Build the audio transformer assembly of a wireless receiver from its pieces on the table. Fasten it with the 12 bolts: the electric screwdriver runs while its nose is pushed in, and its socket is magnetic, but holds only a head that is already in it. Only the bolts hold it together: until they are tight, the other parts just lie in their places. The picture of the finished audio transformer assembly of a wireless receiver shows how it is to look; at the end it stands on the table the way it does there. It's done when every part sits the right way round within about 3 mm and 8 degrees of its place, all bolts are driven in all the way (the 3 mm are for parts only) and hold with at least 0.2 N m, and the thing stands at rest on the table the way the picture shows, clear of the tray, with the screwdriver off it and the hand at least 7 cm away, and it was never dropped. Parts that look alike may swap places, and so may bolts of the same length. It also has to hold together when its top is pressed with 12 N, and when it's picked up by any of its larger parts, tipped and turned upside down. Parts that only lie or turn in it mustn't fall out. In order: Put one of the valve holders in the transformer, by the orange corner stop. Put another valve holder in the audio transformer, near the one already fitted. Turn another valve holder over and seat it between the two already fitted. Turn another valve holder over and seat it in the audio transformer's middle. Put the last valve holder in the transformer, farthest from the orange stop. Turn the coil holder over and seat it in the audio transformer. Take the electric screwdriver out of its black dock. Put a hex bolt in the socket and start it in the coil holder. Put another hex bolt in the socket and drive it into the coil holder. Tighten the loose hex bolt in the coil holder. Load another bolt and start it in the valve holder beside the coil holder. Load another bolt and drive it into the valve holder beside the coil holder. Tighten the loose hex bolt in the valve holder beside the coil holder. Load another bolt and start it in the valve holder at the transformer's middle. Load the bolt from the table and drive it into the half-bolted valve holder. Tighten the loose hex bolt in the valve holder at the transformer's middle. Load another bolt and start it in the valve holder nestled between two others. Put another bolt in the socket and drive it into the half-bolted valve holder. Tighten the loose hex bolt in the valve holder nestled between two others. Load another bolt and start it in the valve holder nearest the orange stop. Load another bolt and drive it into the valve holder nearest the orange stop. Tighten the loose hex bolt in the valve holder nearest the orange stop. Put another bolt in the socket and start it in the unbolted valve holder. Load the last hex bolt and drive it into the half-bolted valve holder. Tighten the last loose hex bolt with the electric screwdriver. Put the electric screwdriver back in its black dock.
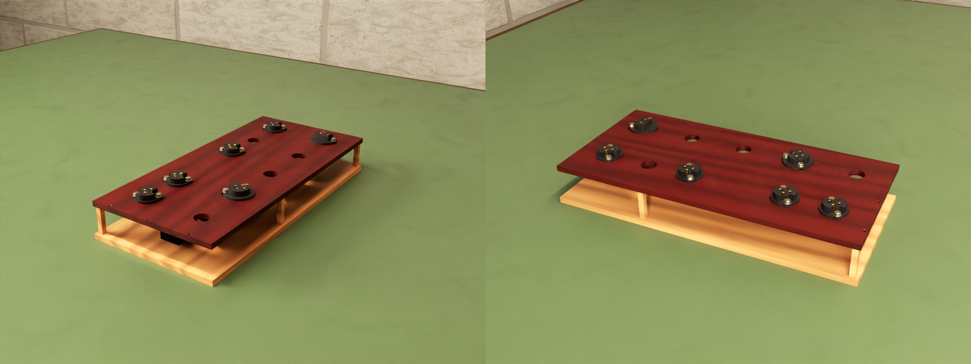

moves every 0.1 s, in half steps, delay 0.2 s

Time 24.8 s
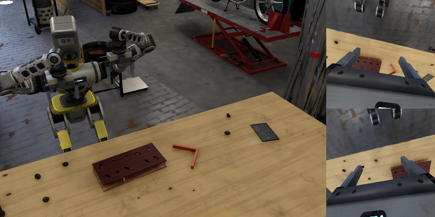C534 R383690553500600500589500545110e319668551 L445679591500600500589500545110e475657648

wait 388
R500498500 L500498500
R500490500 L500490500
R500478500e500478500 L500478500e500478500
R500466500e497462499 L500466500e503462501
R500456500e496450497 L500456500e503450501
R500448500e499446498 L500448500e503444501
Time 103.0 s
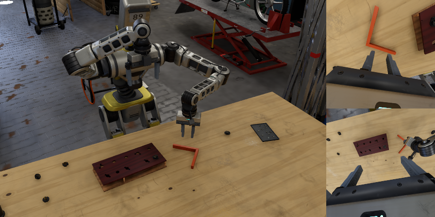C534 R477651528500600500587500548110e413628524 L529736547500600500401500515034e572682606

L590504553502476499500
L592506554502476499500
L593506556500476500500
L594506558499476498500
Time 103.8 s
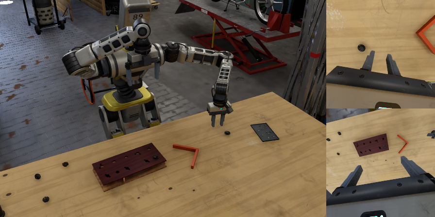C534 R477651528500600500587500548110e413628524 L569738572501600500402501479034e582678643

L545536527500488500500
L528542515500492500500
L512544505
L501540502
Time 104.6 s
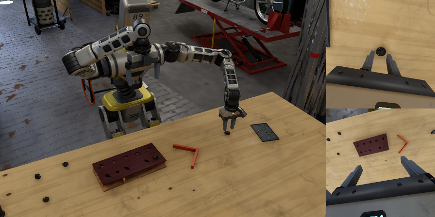C534 R477651528500600500587500548110e413628524 L584752581500600500406500465034e581680651

hold
hold
L500500500
hold
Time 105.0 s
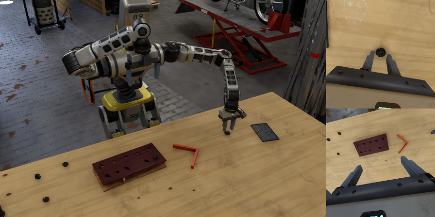C534 R477651528500600500587500548110e413628524 L584753581500600500406500465034e581680650

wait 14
L500504500
L500508500
L500514500
L500516500
L500516500
L500512500
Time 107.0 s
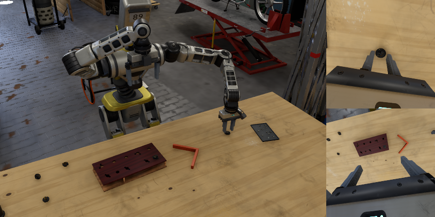C534 R477651528500600500587500548110e413628524 L584754581500600500406500465034e581681650

hold
L500502500
hold
hold
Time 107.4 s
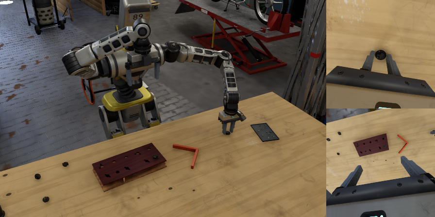C534 R477651528500600500587500548110e413628524 L584757580500600500406500465034e581682650

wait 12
L500500500500500500482
hold
hold
hold
R497504499500502500460 L500498500
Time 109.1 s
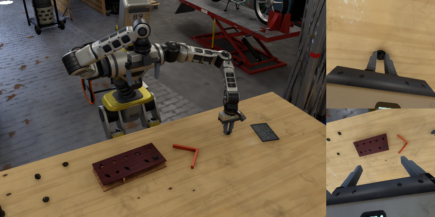C534 R477651528500600500587500548110e413628524 L584757580500600500406500465021e581682650

R491512500500504500460 L498492501500500500494
R479522499500506500460e470504499 L498480501
R465530497500512500460 L501464502
R450542498500516500464 L497450499500502500500
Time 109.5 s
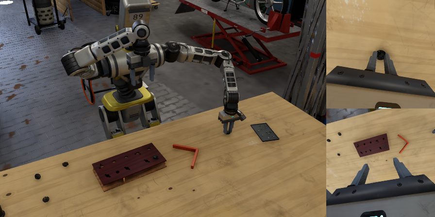C534 R476653528500600500588500547059e412629524 L584756581500600500406500465021e581681650

R436556498500520500500 L488442495500506500500
R425566497500524500500 L473444487502514499500
R421570495502526499500 L453452477500522500500e504488480
R422570492502526499500 L431466470500532500500
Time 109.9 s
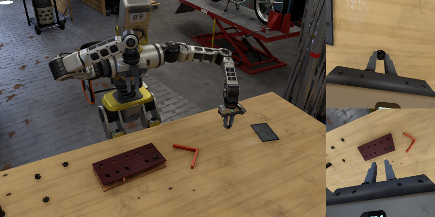C534 R466661527500600499593500537023e399634522 L583746580500600500406500467021e581679651

R424572491501524502500 L413480465500540500500
R425570493501524502500 L403490464500544500500
R426568495500524500500 L398494462500546500500
R424566496500526500500 L397494460500546500500
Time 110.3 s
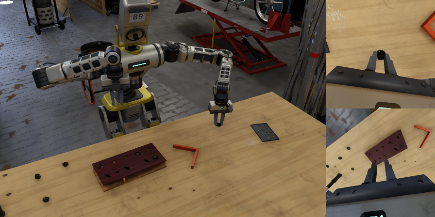C534 R447679526500600500599500516023e380644524 L566738573501600500400501494021e582678645

R424566496500526500500 L401494458501546502500e488508419
R426566495500524500500 L402494457501548502500
R428566496501524502500 L402492455500546500500
R430566495501526502500 L398492457498546501500
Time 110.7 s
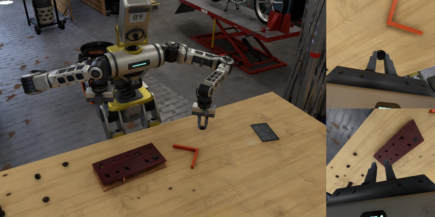C534 R430694525500600500600500497023e363656532 L544737564500600500404501529021e580681629

R430566495500526500500 L397494455498546501500
R429566493500524500500 L398496457500546500500
R427568492500524500500 L401498458500546500500
R427568492498526501500e464530576 L405496458498546501500
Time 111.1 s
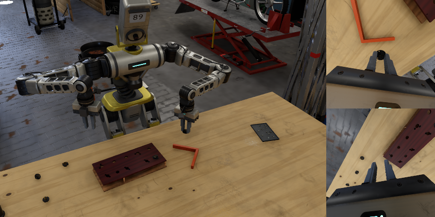C534 R415708524500600500598500478023e350665546 L522735554500600499420501560021e573683610

R427568497498526501500 L407494457498548501500
R427568497500524500500 L406494455501548502500
R424572496500524500500e482512567 L404496456500546500500
R428572496500522500500 L405498458498546501500
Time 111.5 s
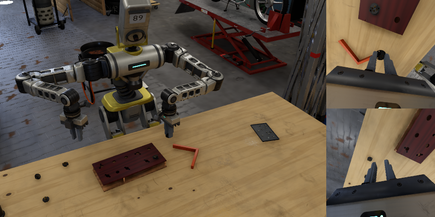C534 R399723522500600500592500460023e341671563 L501735545500600499447501585021e560684591

R440566497498520501500 L404496461498546501500
R453562497498516501500 L407498466498544501500
R469562496500510500500e499504507 L416506471498538501500
R482560496500506500500 L434518475498530501500
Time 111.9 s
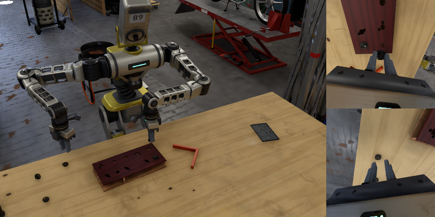C534 R385739521500600500584500446023e338672575 L480734536500600500479500598021e543682578

R494548496 L454528480500522500500
R501536502 L473534487500514500500
R501524502 L487536493
R500512500 L496530497
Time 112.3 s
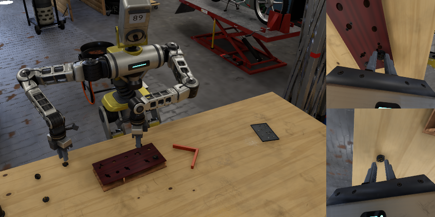C534 R381751521500600500582500442023e338673574 L468738531500600500500500600021e528682572

R500504500 L498520501
L500510500
L500506500
hold
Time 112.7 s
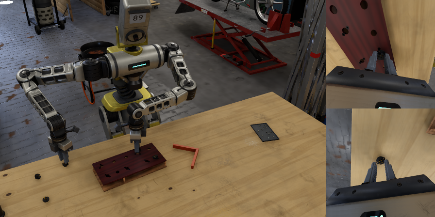C534 R381753521500600500582500443023e338672573 L466744531500600499501501600021e526685572

hold
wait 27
L500502500
L501506497
L501508497
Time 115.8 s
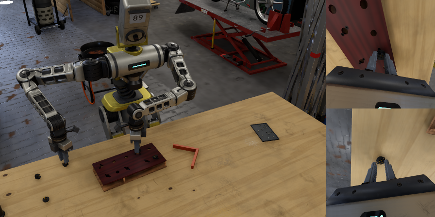C534 R381753521500600500582500443023e338672573 L467745531500600499501501600021e526686572

L501510497
L500510500
L500508500
L500508500
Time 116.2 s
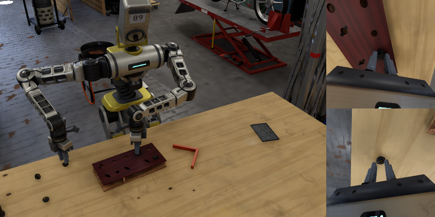C534 R381753521500600500582500442023e338672573 L467746530500600500501500600021e526686572

L498508501
hold
L500502500
hold
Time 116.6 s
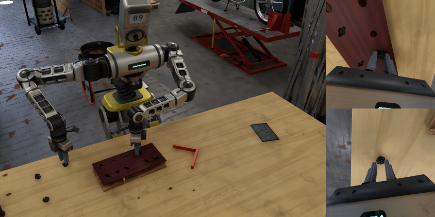C534 R381753521500600500582500442023e338672573 L466748530500600500501500600021e525687572

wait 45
R500504500
R500508500
R498512501
R498516501
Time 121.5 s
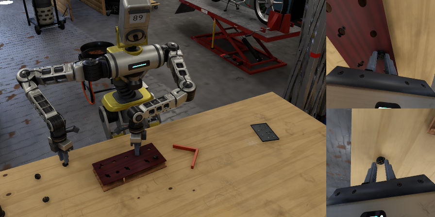C534 R381754521500600500582500443023e338672573 L467748530500600499501501600021e525687572

R500516500
R500514500
hold
R500502500
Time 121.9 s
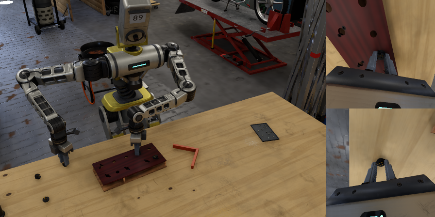C534 R381757521500600500582500442023e339672572 L467748530500600500501500600021e525687572

hold
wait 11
R500500500501500502484 L500500500500500500515
L500500500500500500508
hold
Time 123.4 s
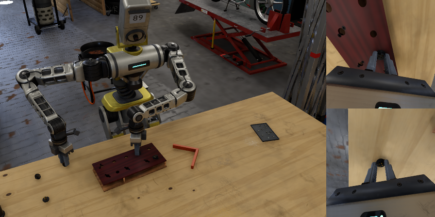C534 R381757521500600500582500442023e339672571 L467748530500600500501500600021e525687572

hold
hold
R500498500 L500498500
R500492500 L500492500
R501476502e497506517 L501480502
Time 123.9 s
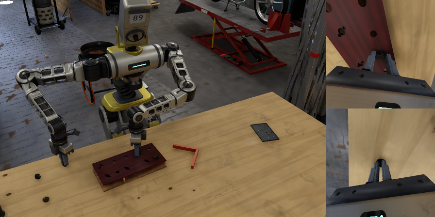C534 R381757521499600500582501443009e339672570 L467748530500600500501500600029e525687572

R501462502501500497497 L503468501
R507450501 L504456503496498502500
R515442504504500494500 L507448505496494506500
R535438507507502487500 L513446509495488512500
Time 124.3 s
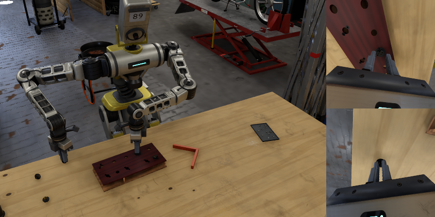C534 R381751521500600500582500442009e338672573 L467743530500600499501501600029e526684572

R555442511512504483500e503510492 L521452512491482518505
R576454518515504477500 L529464517489474528500e578516535
R590464524517504471500e505502470 L532472520490468534500
R598470527520504468500 L532476520490464538500
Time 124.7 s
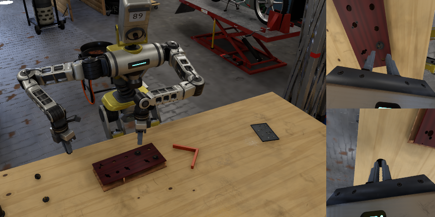C534 R390738523511599506580495441009e338673575 L470732533489599492489506599034e535681574

R600472526521504465500 L531476518491464540500
R600470526521504465500 L532478520494466541500
R598468527521504465500 L533474521497468542500
R601466528522504464500 L533472521497468544500
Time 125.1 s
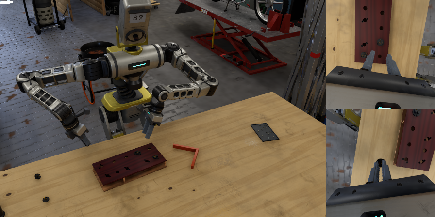C534 R412732529534592520576485437009e340673568 L477727537465591479462506592034e553688587

R604464528522504464500 L536474522500470545500
R605466526521504467500 L539474523501472547500
R602466525521504467500 L537472524504474547500
R601464523523504466500 L536472527506476548500
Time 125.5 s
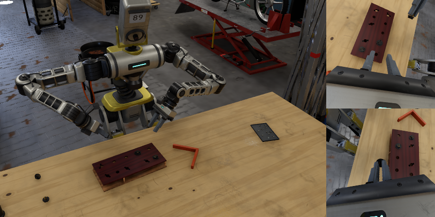C534 R434724535557576532570477432009e343671558 L485721542443575467441491580034e566696605

R601464523523504466500 L536470527507478550500
R599466524523504466500e545484437 L538470526508480552500
R598468525523504466500 L537468524508484552500
R598468522521504467500 L537468524510486551500
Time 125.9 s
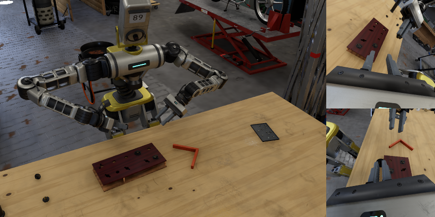C534 R456716541573553542562474426009e350668546 L493714548426552458436464568034e573701627

R599468519521502467500 L539470523512488550500
R597466519521502467500 L539468523510490551500
R592468519521502467500e566542453 L532470524512492550500
R579472519520502472500 L519476515510496542500
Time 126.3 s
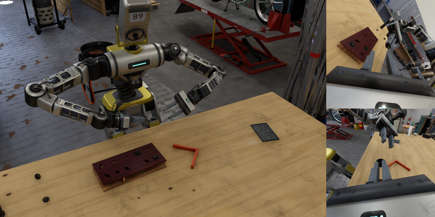C534 R477709546583526548555473421009e363669532 L502707553416525452448437558034e574702645

R565478514513502478500 L505482506507498532500
R547486508510502484500 L492486497505500522500
R528490506506502490500 L485490492503500514500
R513494503 L482496491
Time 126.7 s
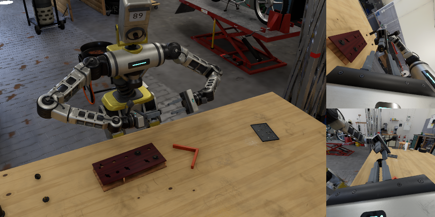C534 R493703550587504550549474417009e376678524 L505702556413504450467421551034e571705653

L484500495
hold
L497500499
hold
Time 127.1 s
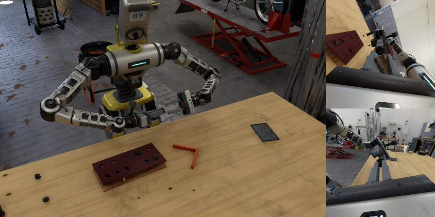C534 R496702550587500549548474416009e379681523 L502701554413501450470419551034e569708651

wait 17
L497502499
L493502495501500502500
L488500490
L482500487501502502500
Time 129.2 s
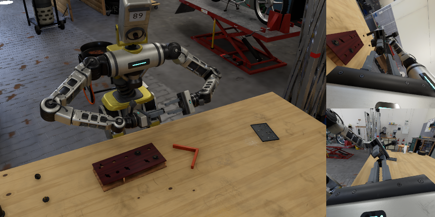C534 R496702550587500549548474416009e379681523 L501702554413501450470419551034e569708651

L483500488
L490500489499500503500
L495502494
hold
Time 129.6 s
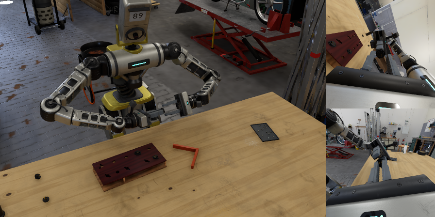C534 R496702550587500549548474416009e379681523 L498701551413500451472419551034e568710647

hold
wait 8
L500500500500500500482
hold
hold
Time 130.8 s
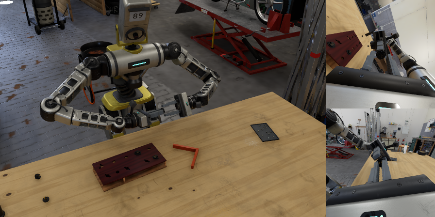C534 R496702550587500549548474416009e379681523 L497702551413499451472419551034e568710646

L500500500
hold
L500500500500500500494
hold
hold
R500500500501500497500
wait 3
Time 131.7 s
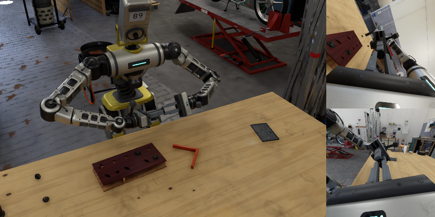C534 R496702550587500549547474416009e379682523 L497702551413499451472419551021e568710646

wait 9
R500500500500500500515
hold
hold
hold
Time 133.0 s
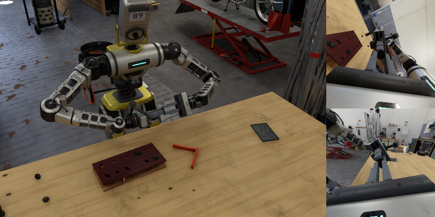C534 R496702550587499549547474416023e379682523 L497702551413499451472419551021e568710646

R497500499
R495498498
R487498496 L503500501502500499500
R474500488 L505500502
R461504484 L505504502505500497500
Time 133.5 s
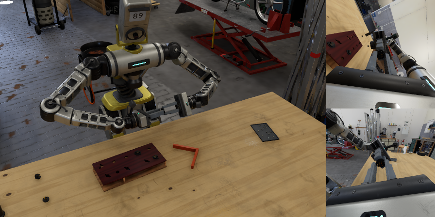C534 R495702550587499549547474416024e378682523 L497702551413499451472419551021e568710646

R445510485 L503508496513500494500
R431514488 L498514487521498489500
R419520491 L492522479532498484500
R416526497 L484528472540496482500
